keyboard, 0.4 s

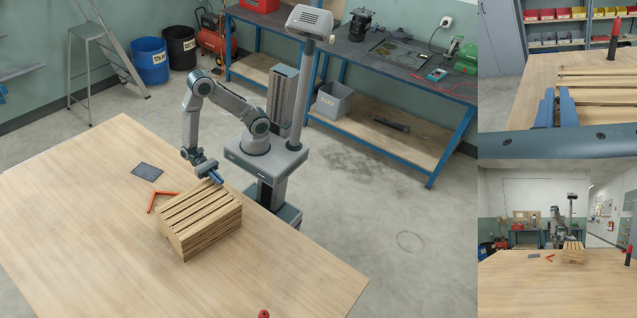R -62 1166 1098, 68 16 -71, -72 -4 -70, 6. Base. Camera 1351, 1 68 73, 100 -2 0

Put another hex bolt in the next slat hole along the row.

> a1 f5 w1 x6
